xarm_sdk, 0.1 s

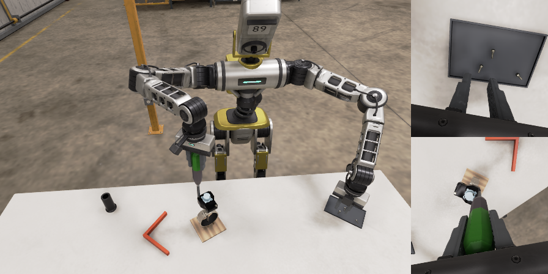R 480 -244 363, 1 -1 -100, -42 -91 0, 31. L 480 340 47, 0 -1 -100, 68 73 -1, 26. Base. Camera 1019 -227 944, -76 2 -65, 5 100 -3
right.set_servo_cartesian([480.2, -244.2, 363.0, 179.8, -0.5, -25.0])
right.set_gripper_position(237)
left.set_servo_cartesian([480.1, 340.3, 46.9, -179.7, 0.3, 137.1])
left.set_gripper_position(199)
base.move(0.0, 0.0, 0.0)

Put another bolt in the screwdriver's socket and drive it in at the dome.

right.set_servo_cartesian([479.9, -243.9, 363.6, 179.8, -0.6, -25.0])
right.set_gripper_position(7)
left.set_servo_cartesian([479.9, 340.4, 47.1, -179.7, 0.4, 137.1])
